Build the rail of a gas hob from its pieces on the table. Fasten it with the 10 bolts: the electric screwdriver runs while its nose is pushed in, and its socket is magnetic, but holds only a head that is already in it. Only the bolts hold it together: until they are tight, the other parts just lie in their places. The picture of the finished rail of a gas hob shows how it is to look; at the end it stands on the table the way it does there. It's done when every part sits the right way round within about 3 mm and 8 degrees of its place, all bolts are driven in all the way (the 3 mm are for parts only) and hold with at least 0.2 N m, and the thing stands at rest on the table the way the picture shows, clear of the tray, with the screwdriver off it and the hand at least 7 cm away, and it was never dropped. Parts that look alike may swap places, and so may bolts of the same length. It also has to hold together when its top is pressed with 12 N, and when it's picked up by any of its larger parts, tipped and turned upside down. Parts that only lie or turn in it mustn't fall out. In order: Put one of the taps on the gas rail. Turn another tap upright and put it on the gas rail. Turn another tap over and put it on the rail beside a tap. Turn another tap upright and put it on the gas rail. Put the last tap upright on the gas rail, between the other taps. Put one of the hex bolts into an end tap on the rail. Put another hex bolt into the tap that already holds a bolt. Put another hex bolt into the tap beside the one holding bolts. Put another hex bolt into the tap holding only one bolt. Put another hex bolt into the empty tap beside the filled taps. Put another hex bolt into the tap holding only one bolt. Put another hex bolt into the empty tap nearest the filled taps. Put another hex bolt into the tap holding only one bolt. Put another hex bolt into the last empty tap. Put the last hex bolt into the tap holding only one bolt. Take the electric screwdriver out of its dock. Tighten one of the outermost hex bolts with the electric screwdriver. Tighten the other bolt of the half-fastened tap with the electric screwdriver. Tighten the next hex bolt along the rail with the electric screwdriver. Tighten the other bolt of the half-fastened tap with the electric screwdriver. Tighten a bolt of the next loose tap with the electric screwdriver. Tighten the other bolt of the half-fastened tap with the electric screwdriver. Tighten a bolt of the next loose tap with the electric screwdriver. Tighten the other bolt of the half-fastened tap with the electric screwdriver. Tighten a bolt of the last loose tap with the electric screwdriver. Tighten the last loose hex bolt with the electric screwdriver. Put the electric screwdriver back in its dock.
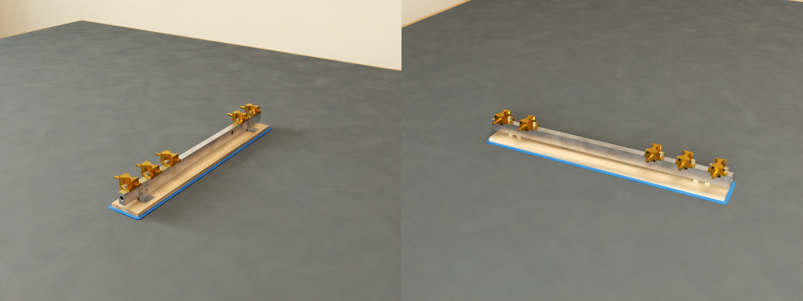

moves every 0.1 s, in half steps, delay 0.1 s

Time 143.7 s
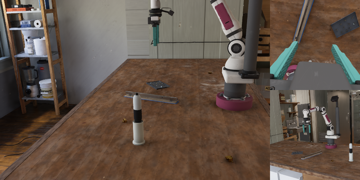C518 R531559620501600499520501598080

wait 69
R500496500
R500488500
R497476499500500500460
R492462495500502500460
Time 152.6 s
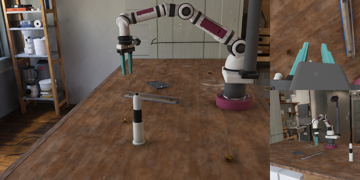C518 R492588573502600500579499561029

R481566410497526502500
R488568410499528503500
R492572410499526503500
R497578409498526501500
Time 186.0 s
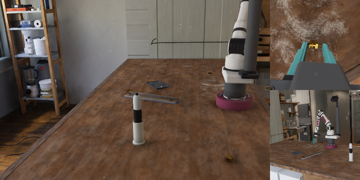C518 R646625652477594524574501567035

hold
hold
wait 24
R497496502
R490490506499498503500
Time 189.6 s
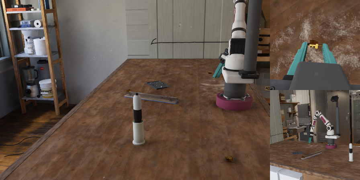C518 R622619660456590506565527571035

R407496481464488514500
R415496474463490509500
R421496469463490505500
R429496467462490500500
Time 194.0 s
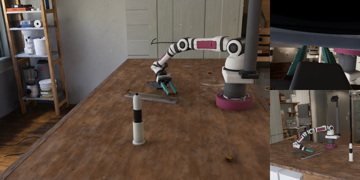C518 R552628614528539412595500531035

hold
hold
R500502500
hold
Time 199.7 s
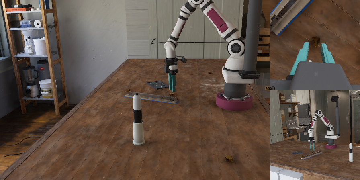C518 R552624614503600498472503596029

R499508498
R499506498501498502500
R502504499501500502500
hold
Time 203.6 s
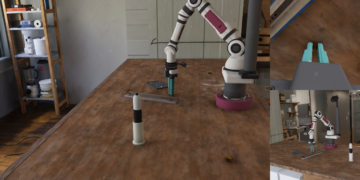C518 R551629615501600500469501595011

R502486499
R500484500
R500484500
R500484500
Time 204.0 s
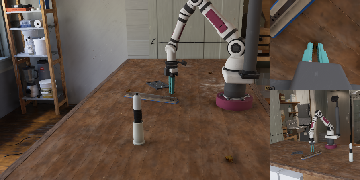C518 R551627615501600500469500595011

R500488500
R500494500
hold
hold
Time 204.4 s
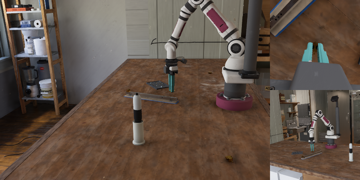C518 R551624615501600500469501595011

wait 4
R499492498
R498482497500498500500
R498474489498492501500
R497472481498484501500
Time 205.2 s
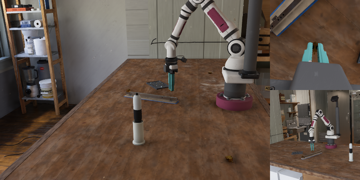C518 R551622614501600500468500595011

R499472472498478501500
R499474465498472501500
R500478460496468500500
R499482458496466500500
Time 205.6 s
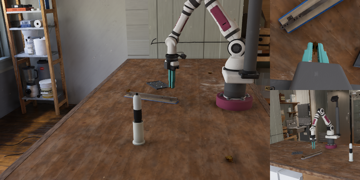C518 R551616608500600499452501588011

R499484458495464503500
R501486457495464503500
R502488458495464503500
R504492457497464502500
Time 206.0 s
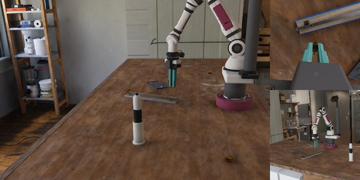C518 R551613599499600497432502573011

R502498458498466504500
R504506462497470502500
R505514471497476502500
R505518478497482502500
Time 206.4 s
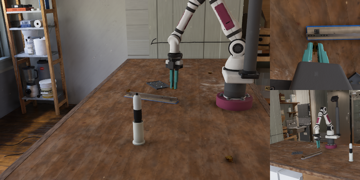C518 R552613591498600495416501555011

R503520486498488501500
R500520493498494501500
R501516497
R500512500500498500500
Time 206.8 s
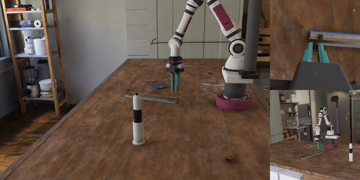C518 R552617588498600493413501548011

R500506500
hold
hold
R500500500
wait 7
R499504498
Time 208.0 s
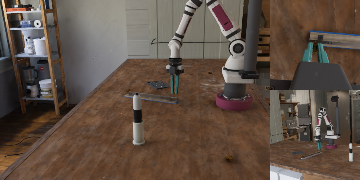C518 R552619588498600493412501548011

R501506497
hold
R500504500
R500506500
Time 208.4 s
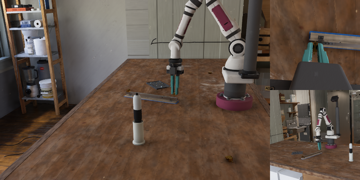C518 R552619588498600493412501548011

R502510499
R502510499
R500508500
R500508500
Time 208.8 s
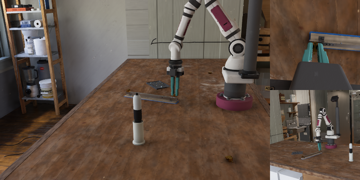C518 R553621588498600493412501548011

R501508502
R502506499
R500504500
R499504498
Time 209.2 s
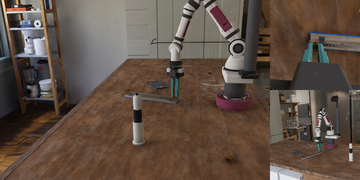C518 R553623588498600493412501548011

R499504498
hold
hold
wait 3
R499504498500498500500
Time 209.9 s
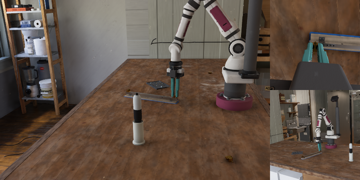C518 R553623588498600494412501548011

R499504498500486500500
R496504498498478501500
R496504498498494501500
R496502498501518502500
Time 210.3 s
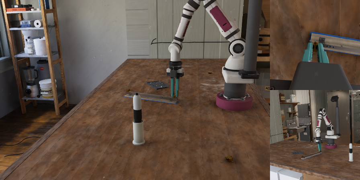C518 R553623588499600493408502540011

R496502498501530502500
R498504497498528501500
R498504497498508501500
R496504498500484500500
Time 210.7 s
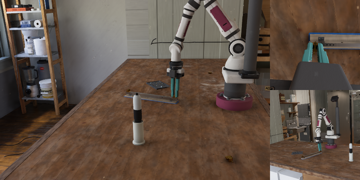C518 R552623588497600494417501555011

R496504498500468500500
R496504498498470501500
R498504497498492501500
R498502497500516500500
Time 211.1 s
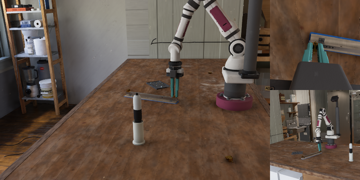C518 R552623588499600494408501540011

R498502497502526499500
R498502497503524498500
R498502497505508497500
R498502497508492497500
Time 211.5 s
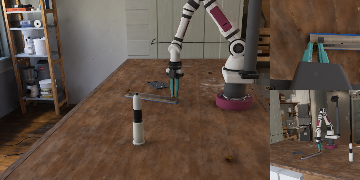C518 R552623587499600497415501553011

R496502498506488498500
R496502498503492498500
R496502498502496499500
hold
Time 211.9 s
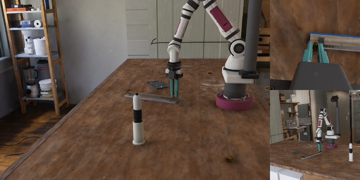C518 R552623587502600501412501548011

hold
hold
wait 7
R499502498
R500502500498500501514
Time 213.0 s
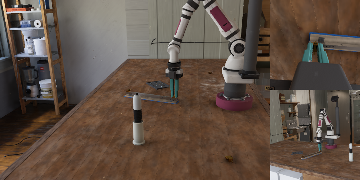C518 R552623587502600502412501548011

R500500500500500500513
hold
hold
hold
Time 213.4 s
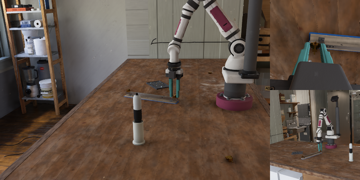C518 R552623587502600502412501548024

hold
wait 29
R500492500
R500482500500500500508
R495468496498500501500
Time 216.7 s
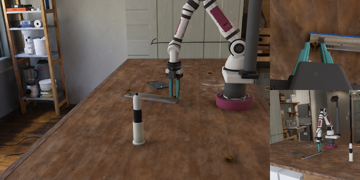C518 R552622587502600502412501547024

R491456489497498499500
R479460463494492502500
R469478429490486504500
R464494402486484504500
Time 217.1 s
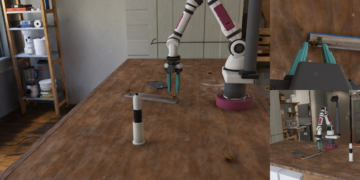C518 R550615584501600500411501545032

R462504392483482504500
R466506387482482505500
R469502384482482505500
R480502382482482505500
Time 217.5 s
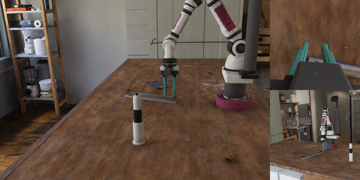C518 R542614563499600491406502534032

R490504381482482505500
R499504382482482505500
R500502381482482505500
R504502379481484503500
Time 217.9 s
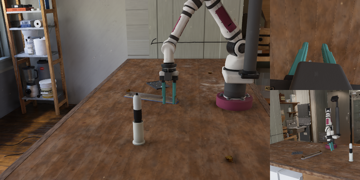C518 R540615539498598480402503522032

R508506381482484502500
R512506381482484502500
R516506381482484502500
R526504384482484502500
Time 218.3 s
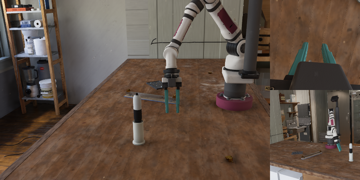C518 R541616515499595470401502510032

R536502389484484501500
R544504394484484501500
R546504393483484499500
R551508394485484498500
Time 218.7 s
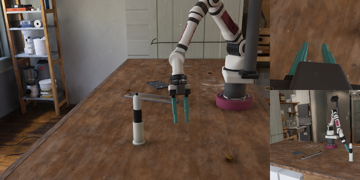C518 R548617492502592461400502498032

R556510394485486498500
R560512398486486500500
R563512405486486500500
R566510413486486497500
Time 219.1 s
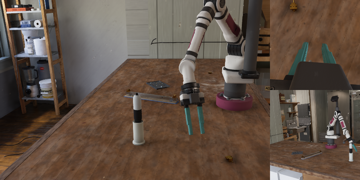C518 R559619471507588453401502487032

R567510422486488497500
R560512438489490498500
R548514453493492500500
R535514469494494499500
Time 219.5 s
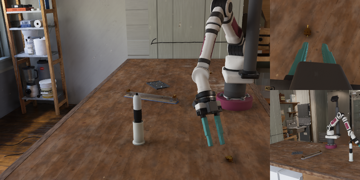C518 R572621455513584447402501479032

R523512481
R512510490497498499500
R507508496
R502506499
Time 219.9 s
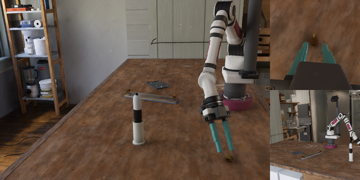C518 R577624450515583446403501476032

hold
hold
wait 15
R502502499500500500503
R503508498
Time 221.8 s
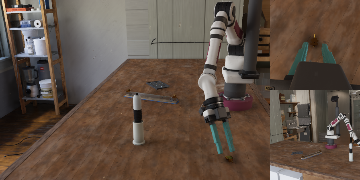C518 R577625450515582445403501476032

R505514497
R502516496500500500494
R502514496
R501512497
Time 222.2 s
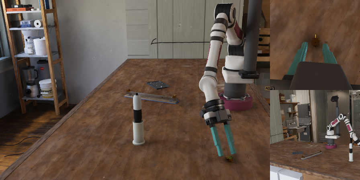C518 R578627450515582445403501476035

R502508499
hold
hold
R500500500
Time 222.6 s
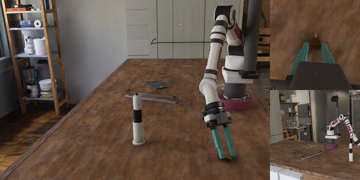C518 R578629449515582445403501476029

hold
R500500500500500500497
R500500500500500500496
R500500500500500500508
R500500500500500500508
R500500500500500500497
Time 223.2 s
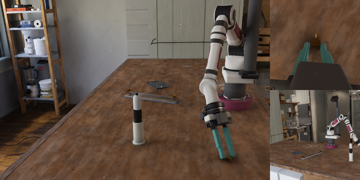C518 R578629449515582445403501476026

hold
R500500500500500500497
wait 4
R500496500
R500490500
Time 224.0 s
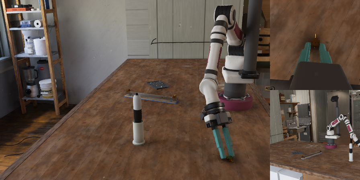C518 R578629449515582445403501476021

R500484500
R500482500
R500484500
R500486500
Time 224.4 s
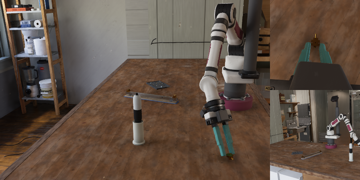C518 R578626449515582445403501476021

R501490502
R499494503
hold
hold
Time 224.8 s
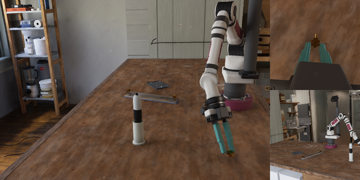C518 R578624450515582445403501476021

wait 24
R500498500
R500490500
R502480503501496497500
R501472516506490494500
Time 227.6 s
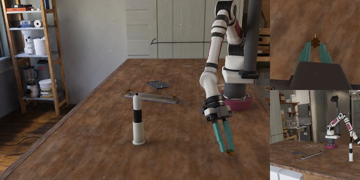C518 R578623450515582445403501475021

R498472534511486491500
R490480556518484491500
R483492575525482491500
R477500590532482491500
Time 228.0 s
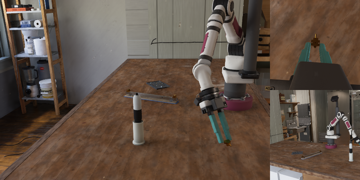C518 R577618458525586455406509466021

R473504600538486492500
R468508606541490498500
R459510607540492500500
R455510609542494502500
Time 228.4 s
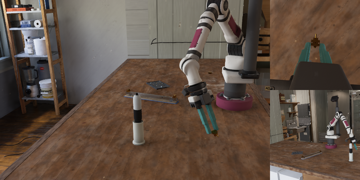C518 R571618478531593480410522462021

R454508607543496504500
R453502606544500505500
R453498606543502508500
R450496603542502511500
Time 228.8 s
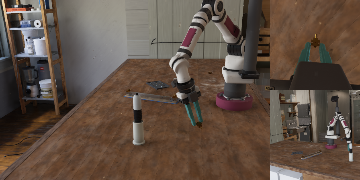C518 R562619500529595507410530468021

R447494600542502511500
R448492597541504512500
R449492594539504513500
R450492593539506513500
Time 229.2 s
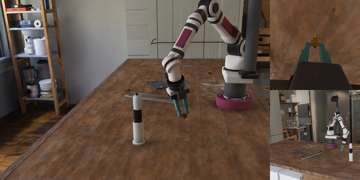C518 R551618520523592532407530479021

R453490589540506515500
R457490589540506515500
R459488588540504515500
R459488585538504516500
